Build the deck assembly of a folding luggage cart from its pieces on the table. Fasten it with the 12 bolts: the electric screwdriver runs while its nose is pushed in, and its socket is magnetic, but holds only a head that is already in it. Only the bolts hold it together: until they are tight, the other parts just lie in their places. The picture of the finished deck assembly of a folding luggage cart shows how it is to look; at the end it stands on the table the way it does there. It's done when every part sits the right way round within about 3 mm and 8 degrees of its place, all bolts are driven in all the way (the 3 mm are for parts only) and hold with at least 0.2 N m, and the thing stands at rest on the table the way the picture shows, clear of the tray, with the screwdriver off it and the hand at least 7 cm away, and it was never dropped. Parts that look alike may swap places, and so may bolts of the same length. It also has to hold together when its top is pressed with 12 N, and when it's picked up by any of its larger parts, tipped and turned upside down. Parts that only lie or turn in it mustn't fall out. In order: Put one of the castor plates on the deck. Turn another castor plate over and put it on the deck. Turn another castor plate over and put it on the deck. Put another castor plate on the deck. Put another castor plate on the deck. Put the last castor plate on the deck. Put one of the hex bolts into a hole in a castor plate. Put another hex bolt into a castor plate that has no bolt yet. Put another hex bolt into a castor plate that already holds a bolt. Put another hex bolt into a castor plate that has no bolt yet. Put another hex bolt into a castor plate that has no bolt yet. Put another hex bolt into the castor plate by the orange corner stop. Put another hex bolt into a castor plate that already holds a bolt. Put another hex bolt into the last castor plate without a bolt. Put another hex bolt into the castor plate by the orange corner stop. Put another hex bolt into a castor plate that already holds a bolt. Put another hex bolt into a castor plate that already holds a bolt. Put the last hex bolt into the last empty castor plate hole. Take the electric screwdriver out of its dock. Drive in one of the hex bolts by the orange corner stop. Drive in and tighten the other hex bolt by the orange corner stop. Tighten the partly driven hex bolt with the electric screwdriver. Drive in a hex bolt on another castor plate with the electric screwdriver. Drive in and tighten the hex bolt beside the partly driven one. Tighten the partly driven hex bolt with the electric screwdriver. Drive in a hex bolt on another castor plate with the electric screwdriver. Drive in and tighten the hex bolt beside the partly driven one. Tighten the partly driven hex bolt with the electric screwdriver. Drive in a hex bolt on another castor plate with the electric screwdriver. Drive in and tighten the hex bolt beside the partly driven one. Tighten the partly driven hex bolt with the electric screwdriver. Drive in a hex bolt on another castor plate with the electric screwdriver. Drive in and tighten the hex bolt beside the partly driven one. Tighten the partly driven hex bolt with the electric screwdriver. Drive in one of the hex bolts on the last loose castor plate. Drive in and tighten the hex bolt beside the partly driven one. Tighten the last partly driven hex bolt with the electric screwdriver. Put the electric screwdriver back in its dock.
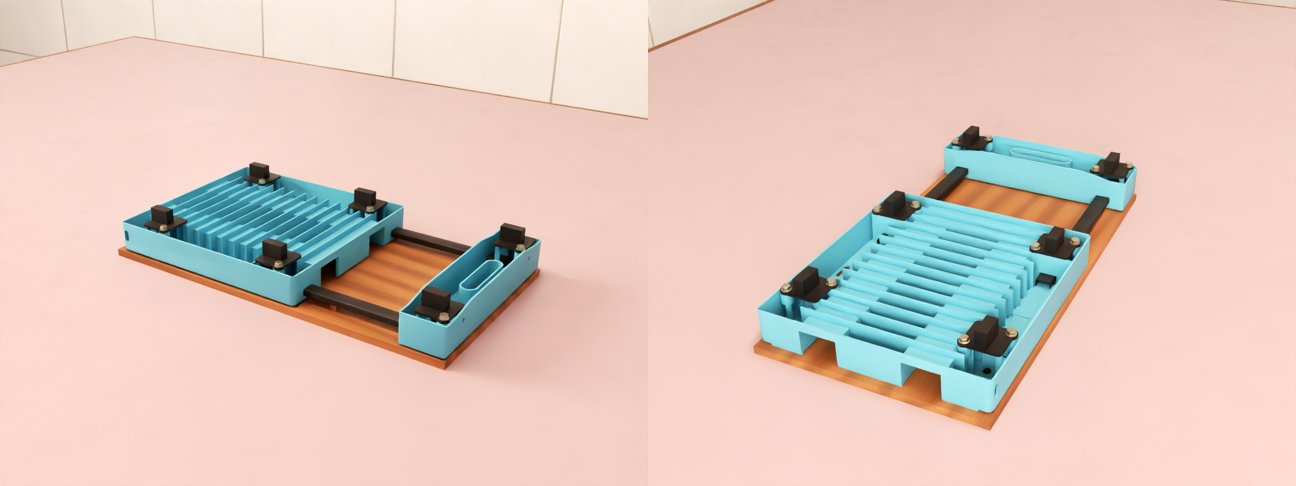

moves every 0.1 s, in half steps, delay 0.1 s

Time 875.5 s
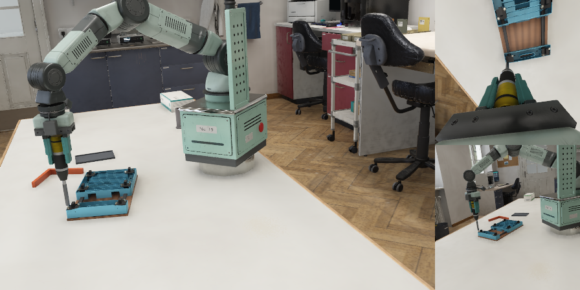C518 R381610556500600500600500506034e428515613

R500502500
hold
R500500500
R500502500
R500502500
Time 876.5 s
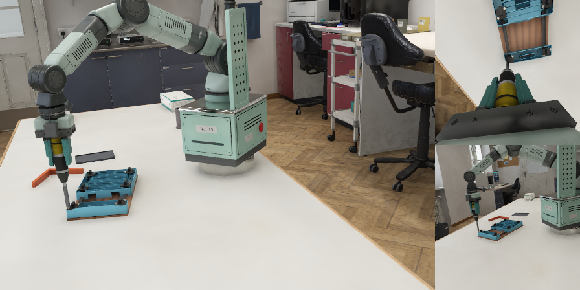C518 R381611557500600500600500506034e428516613

hold
hold
hold
hold
hold
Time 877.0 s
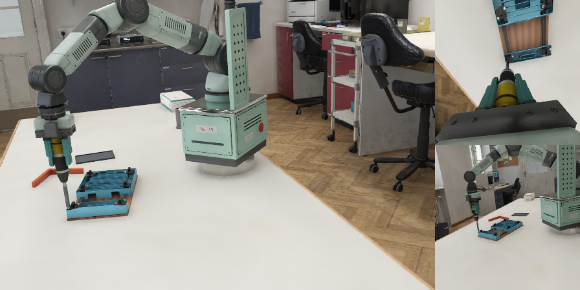C518 R381611557500600500600500506034e428516613

hold
R500502500
R499502497505500498500
R497502492508498497500
R499504493508498497500
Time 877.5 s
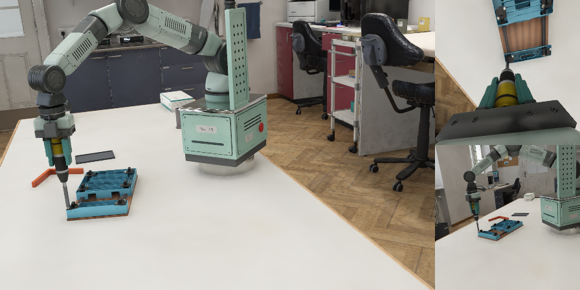C518 R381611556500600501600500506034e428517612

R499506497
R500506500
R502506501
R502506501
hold
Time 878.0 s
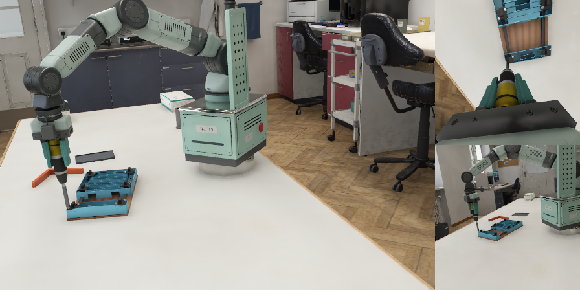C518 R381612555501600504600498507034e427519610

hold
hold
hold
R500500500
hold
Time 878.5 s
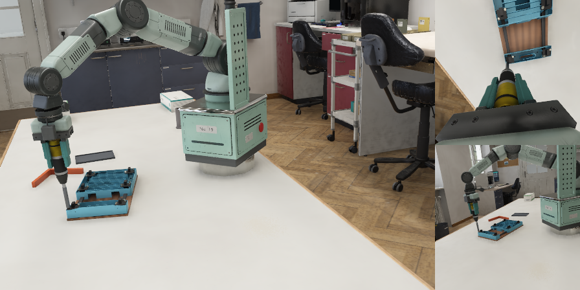C518 R381612555501600504600498507034e427519610

R502500501
hold
R500500500
hold
hold
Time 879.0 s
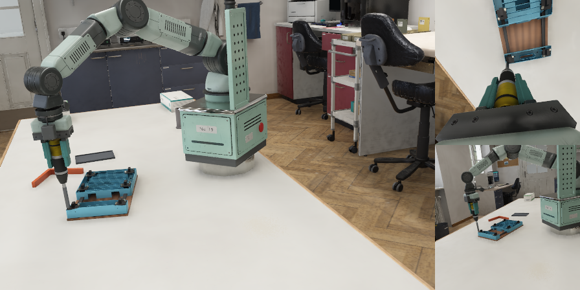C518 R381612555501600504600498507034e427519610

hold
hold
hold
hold
hold
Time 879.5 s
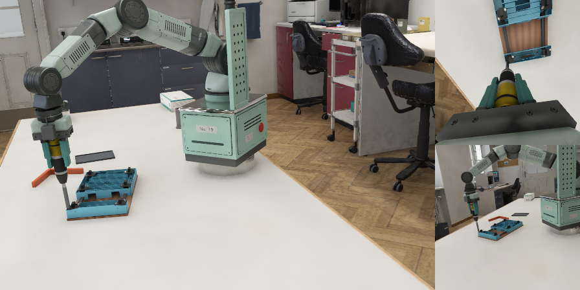C518 R381612555501600504600498507034e427519610

hold
hold
R501500503
R503500503498500499500
R502502505496500500500
